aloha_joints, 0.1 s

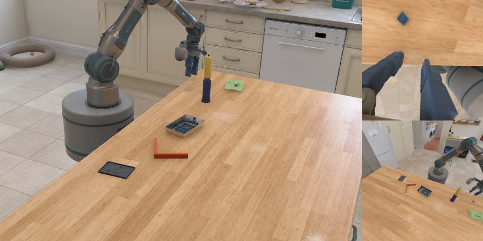R joints -65 33 97 -3 59 -103, 262 476 53, -3 -17 -98, -18 -97 17, 44. Torso joints 30. Base. Camera 1198 -1657 914, -37 82 -44, 90 43 3
[-1.139, 0.583, 1.694, -0.053, 1.030, -1.793, 0.49, 0.030, 0.000, 0.000, 0.000]

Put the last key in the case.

[-1.138, 0.583, 1.695, -0.053, 1.029, -1.793, 0.49, 0.030, 0.000, 0.022, 0.000]
